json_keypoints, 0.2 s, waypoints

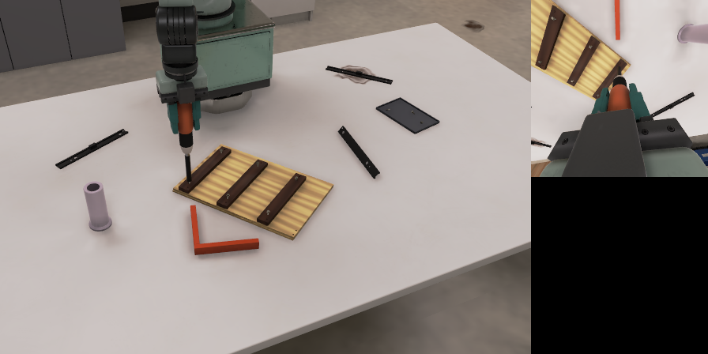R 367 -209 182, 0 1 -100, -10 -99 0, 35. Camera 1382 -508 884, -70 34 -63, 42 91 2
{"arm": {"points": [367.3, -209.6, 301.6, 369.5, -181.6, 181.7, 364.0, -236.3, 181.4]}}

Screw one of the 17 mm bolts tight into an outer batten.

{"arm": {"points": [366.4, -209.5, 297.5, 367.1, -199.4, 177.5, 365.0, -219.3, 177.5]}}
